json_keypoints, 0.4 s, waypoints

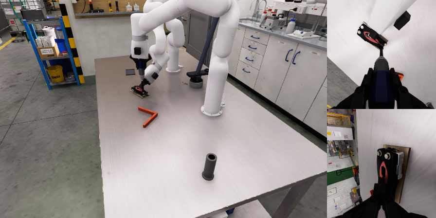R 399 -31 54, 74 32 -59, -54 -23 -81, 0. L 411 42 224, 0 0 -100, -87 50 0, 34. Camera 621 1123 645, -26 -79 -56, -95 31 0
{"right": {"points": [310.2, -69.6, 124.9, 404.6, -28.9, 62.2, 393.7, -33.5, 46.0]}, "left": {"points": [410.8, 41.8, 344.4, 387.1, 55.8, 224.4, 434.2, 28.7, 224.3]}}

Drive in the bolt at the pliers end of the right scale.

{"right": {"points": [310.1, -69.5, 124.8, 404.5, -28.8, 62.1, 393.7, -33.4, 46.0]}, "left": {"points": [410.4, 43.2, 339.4, 401.5, 48.6, 219.4, 418.8, 38.6, 219.4]}}
